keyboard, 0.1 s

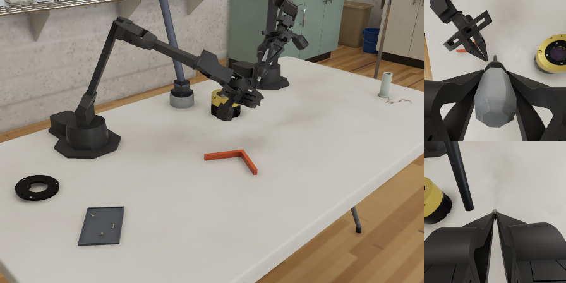R 153 586 1438, 50 68 53, 73 0 -69, 2. L 198 461 1535, -39 82 -43, -29 33 90, 33. Camera 703, 1 45 89, 100 -2 0

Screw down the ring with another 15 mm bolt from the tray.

R> a5 w4 x2 L> x4
